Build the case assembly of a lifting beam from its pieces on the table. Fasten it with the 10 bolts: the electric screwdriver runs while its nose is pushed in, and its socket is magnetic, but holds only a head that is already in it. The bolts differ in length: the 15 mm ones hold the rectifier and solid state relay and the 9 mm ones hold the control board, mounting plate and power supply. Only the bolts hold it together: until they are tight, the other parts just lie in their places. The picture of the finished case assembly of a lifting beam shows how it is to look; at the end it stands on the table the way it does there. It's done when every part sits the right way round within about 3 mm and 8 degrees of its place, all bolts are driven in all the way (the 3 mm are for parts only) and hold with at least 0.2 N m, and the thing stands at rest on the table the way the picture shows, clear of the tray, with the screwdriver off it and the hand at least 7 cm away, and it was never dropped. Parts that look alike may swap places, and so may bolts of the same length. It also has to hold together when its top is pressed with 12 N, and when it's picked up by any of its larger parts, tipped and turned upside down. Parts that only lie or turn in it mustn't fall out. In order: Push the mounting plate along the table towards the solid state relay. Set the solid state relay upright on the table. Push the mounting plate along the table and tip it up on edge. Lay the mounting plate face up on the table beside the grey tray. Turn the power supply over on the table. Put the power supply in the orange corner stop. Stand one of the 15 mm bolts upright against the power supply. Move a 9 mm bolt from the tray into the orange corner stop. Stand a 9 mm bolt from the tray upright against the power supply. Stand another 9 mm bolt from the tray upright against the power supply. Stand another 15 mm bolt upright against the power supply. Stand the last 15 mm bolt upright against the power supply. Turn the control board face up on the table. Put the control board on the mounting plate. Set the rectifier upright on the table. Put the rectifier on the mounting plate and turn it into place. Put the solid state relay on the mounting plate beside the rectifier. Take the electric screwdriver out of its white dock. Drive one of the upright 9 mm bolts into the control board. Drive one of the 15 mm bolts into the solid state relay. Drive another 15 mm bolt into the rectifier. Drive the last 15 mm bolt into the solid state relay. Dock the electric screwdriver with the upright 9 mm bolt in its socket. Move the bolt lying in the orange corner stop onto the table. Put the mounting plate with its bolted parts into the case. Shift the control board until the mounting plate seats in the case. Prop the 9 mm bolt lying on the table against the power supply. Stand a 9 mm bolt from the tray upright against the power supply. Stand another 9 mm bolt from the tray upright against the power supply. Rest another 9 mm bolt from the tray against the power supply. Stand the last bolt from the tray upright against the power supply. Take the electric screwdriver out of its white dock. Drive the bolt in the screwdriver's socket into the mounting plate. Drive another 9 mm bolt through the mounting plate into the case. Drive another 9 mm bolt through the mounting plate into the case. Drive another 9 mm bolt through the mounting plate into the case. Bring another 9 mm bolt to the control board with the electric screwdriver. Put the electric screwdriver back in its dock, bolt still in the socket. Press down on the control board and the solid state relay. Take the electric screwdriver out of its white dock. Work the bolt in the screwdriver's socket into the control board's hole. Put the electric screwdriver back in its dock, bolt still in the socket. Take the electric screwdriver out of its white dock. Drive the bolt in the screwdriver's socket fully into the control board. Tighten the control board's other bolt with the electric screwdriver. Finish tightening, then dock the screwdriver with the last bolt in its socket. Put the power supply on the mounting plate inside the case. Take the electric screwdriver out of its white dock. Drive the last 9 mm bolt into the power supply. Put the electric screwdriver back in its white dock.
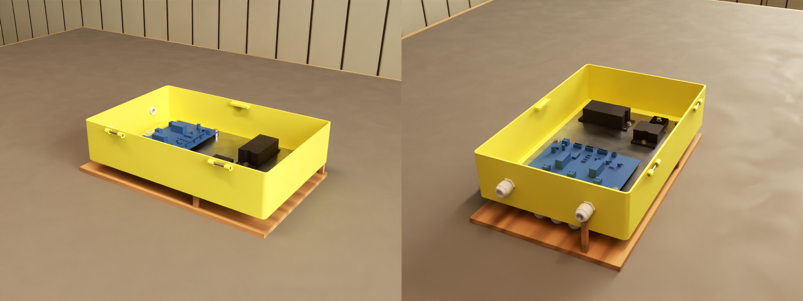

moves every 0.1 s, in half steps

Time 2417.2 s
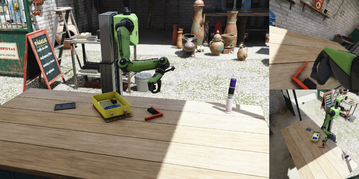C521 R530669667502597477423487438000t518541606i519554607m507544566r490542559e480635724

R495500498500502500500 B500500492
R486502493499506503500 B500500481
R472504487495508504500 B500500469
R460506481494510507500 B500500457
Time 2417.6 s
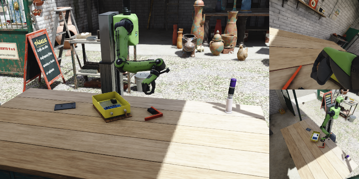C521 R515670662497597475417484446000t518541606i519554607m507544566r490542559e474634723

R454506482494512507500 B500500447
R457504485497512508500 B500500438
R461506488497512508500 B500500431
R464504490496510506500 B500500426
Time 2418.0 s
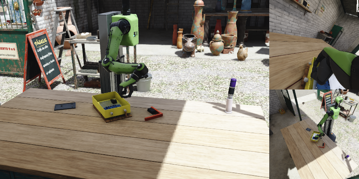C521 R474671655486596476407478470000t518541606i519554607m507544566r490542559e452633723

R469504495496508506500 B500500421
R474502497498506505500 B500500417
R480502500500506504500 B500500416
R489502501 B500500417
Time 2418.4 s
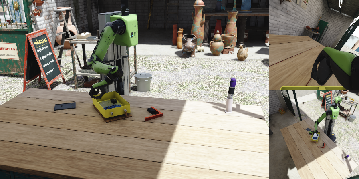C521 R427672660476595480403475497000t518541606i519554607m507544566r490542559e425632731

B500500420
R504498500500498500500 B500500424
R513496500499496498500 B500500429
R521496497498496496500 B500500437
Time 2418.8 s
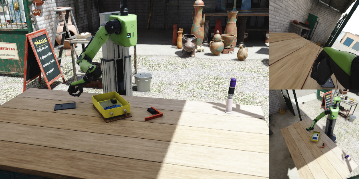C521 R392672673474595485404476517000t518541606i519554607m507544566r490542559e404632743

R526496494498494496500 B500500445
R531494492499492494500 B500500455
R537492489499490494500 B500500465
R540492486498488492500 B500500477
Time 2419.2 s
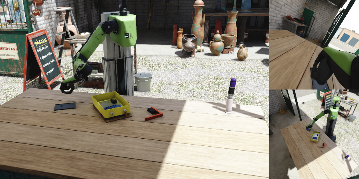C521 R380671681477596486405481523000t518541606i519554607m507544566r490542559e394633752

R543492484498488492500 B500500488
R545494483498488492500
R539496484498490492500
R527496487497492495500
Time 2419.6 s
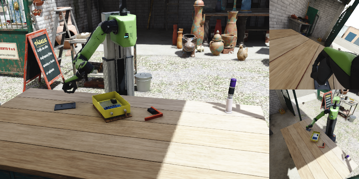C521 R386670679483597483402486517000t518541606i519554607m507544566r490542559e395634753

R516498492
R506500499499498498500
hold
R500500500
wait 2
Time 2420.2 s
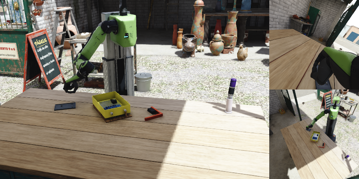C521 R388670678485597482402487515000t518541606i519554607m507544566r490542559e396635753

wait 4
R502502499500498500500
R506504499504492500500
R513510498508484498500
R517516499511476499500
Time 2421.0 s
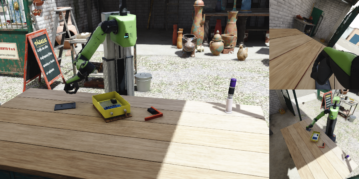C521 R389671678486598485401487507000t518541606i519554607m507544566r490542559e396635753

R520520500511472499500
R522526500511470499500
R525532501513468498500
R527540505513466498500
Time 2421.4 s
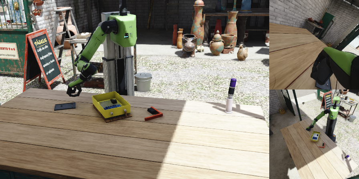C521 R394677679490599491402488484000t518541606i519554607m507544566r490542559e396638756

R528546507513466498500
R527554510510466498500
R525560510509468496500
R522566509509474496500
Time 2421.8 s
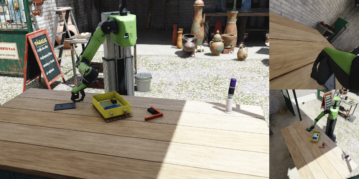C521 R399688681493600496408492461000t518541606i519554607m507544566r490542559e397642761

R517566508506480495500
R512560506504486494500
R506550504502492495500
R505538502502496495500
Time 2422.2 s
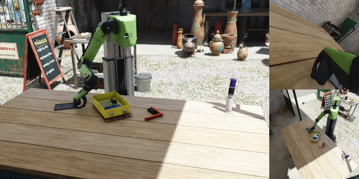C521 R401700682497600499412497453000t518541606i519554607m507544566r490542559e399645765

R503528501500496496500
R503520501
R501516502
hold
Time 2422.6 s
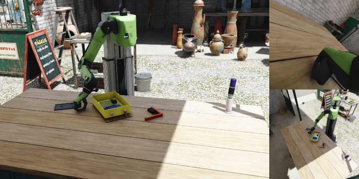C521 R402704682499600499413499451000t518541606i519554607m507544566r490542559e400646766

R502502499500500500500
hold
R500500500
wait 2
R501504502
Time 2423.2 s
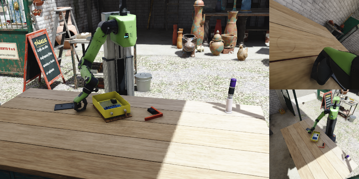C521 R402704682499600499413499451000t518541606i519554607m507544566r490542559e400646765

R502506504502500499500
R502506504
hold
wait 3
Ri500498499
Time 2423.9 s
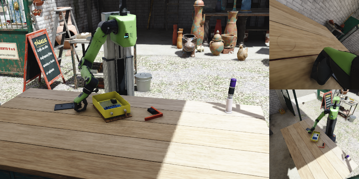C521 R402705683499600500413499451000t518541606i519554607m507544566r490542559e401647766

Rt500501500i500499500
Rt500499500i500501500
hold
hold
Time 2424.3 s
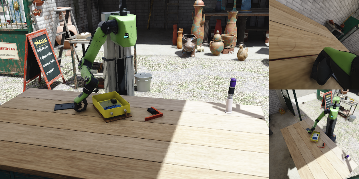C521 R402705683499600500413499451000t518540606i519554607m507544566r490542559e401647766

Rt500498500i500501500m500500502r500499502
Ri500501501r500499505
Rm500500502r500499505
Rt499497501i499503501m500500502r500499504
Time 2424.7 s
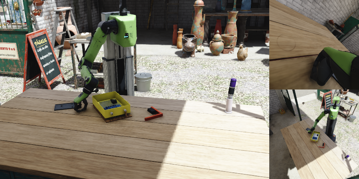C521 R402705683499600500413499451000t518539606i519555608m507544568r490541563e401647766

Rm499500506r500499503
hold
Rt500499500m500499503r500500501
Rm500500501
Rm500500501
hold
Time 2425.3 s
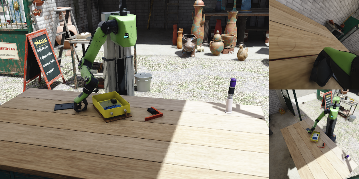C521 R402705683499600500413499451000t517536606i518558608m506543574r490540566e400647766

hold
R500498500t500498500i500502500
R500494500
R500488504498500501500
R499482516497500504500
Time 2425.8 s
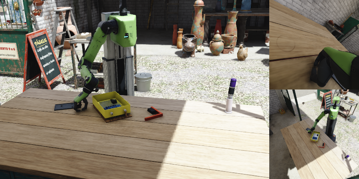C521 R402704683498600499413498451003t517534606i518560608m506543574r490540566e400646766

R497482521
R496490515499502503500
hold
hold
